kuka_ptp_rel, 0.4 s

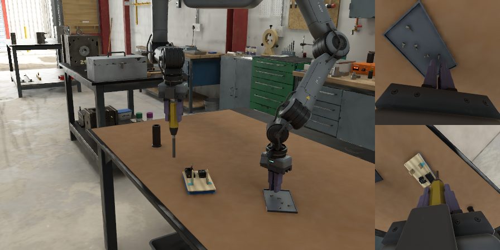R joints -10 7 -32 109 4 -97 22, 313 -76 255, 0 0 -100, 13 -99 0, 32. L joints 7 34 -50 69 -40 -42 -128, 277 290 34, -6 3 -100, -47 -88 0, 10. Torso joints 705. Base. Camera 1417 395 594, -89 -34 -29, -36 93 1

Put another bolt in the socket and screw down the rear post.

R: GRIP(0.0)
L: PTP_REL {A1 0.36, A2 -0.52, A3 -0.18, A4 -1.39, A5 0.24, A6 0.65, A7 -0.54}
